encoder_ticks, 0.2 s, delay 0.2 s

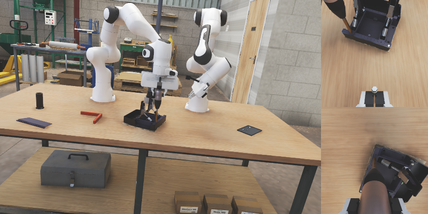R joints 44 21 -3 109 1 50 42, 533 54 210, 1 0 -100, -2 -100 0, 37. L joints -7 -8 13 153 60 50 49, 451 238 195, -1 -64 -77, -100 2 0, 2. Camera 1781 46 527, -95 2 -30, -1 99 10
2550,2289,2013,3283,2060,2617,2521,37,1963,1958,2197,3784,2725,2620,2600,2

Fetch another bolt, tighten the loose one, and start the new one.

2548,2293,2014,3286,2062,2610,2519,27,1963,1958,2197,3784,2725,2620,2601,0
